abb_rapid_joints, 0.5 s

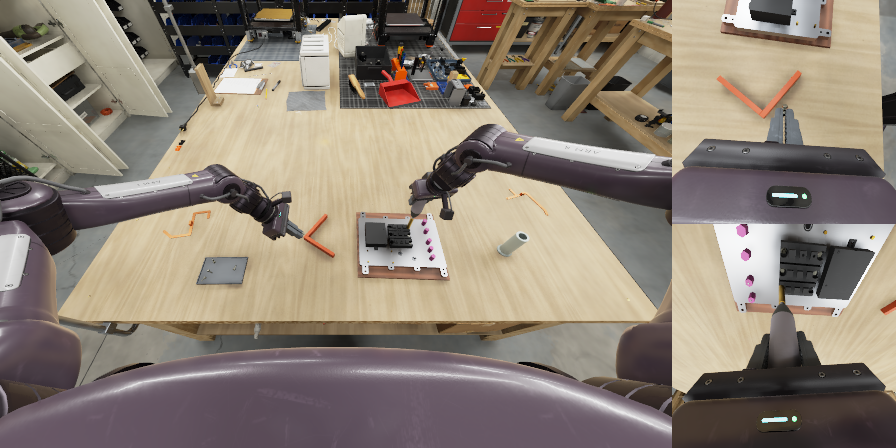R joints 98 50 -115 93 -53 -9 124, 592 -262 175, 36 5 -93, -13 99 0, 36. L joints 82 45 -110 86 -40 21 -134, 514 119 104, 0 -56 -83, -100 0 0, 3. Torso joints 773. Base. Head 0 55. Camera 128 0 713, 57 0 -82, 0 -100 0
T_ROB_R: MoveAbsJ [98.2,50.5,-115.3,93.4,-53.1,-8.6,124.4], vmax, fine, tool0;
T_ROB_R: g_MoveTo 35.8;
T_ROB_L: MoveAbsJ [81.9,44.5,-110.2,86.4,-40.3,20.6,-134.5], vmax, fine, tool0;
T_ROB_L: g_MoveTo 2.7;
Set_torso [772.9];
Set_base [0.0,0.0,0.0];
Set_head [-0.1,54.9];

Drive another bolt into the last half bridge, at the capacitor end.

T_ROB_R: MoveAbsJ [102.0,53.6,-110.8,98.2,-57.2,-5.3,125.5], vmax, fine, tool0;
T_ROB_R: g_MoveTo 0.0;
T_ROB_L: MoveAbsJ [82.0,44.6,-110.2,86.6,-40.3,20.5,-134.5], vmax, fine, tool0;
T_ROB_L: g_MoveTo 0.0;
